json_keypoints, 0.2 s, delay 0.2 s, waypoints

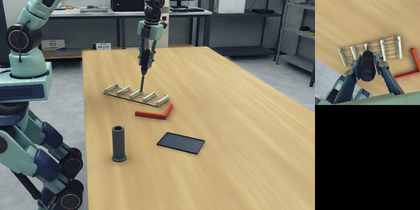R 520 97 932, -11 14 -98, 74 -65 -17, 32. Base. Camera 250 -1295 1330, 21 89 -40, 97 -22 2
{"arm": {"points": [533.6, 80.3, 1050.2, 501.1, 113.8, 936.7, 539.4, 79.9, 927.6]}, "base": [0.0, 0.0, 0.000]}

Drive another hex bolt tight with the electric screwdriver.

{"arm": {"points": [571.0, 44.7, 1039.5, 535.1, 82.7, 931.0, 549.0, 70.3, 923.9]}, "base": [-0.3, 0.0, 0.000]}
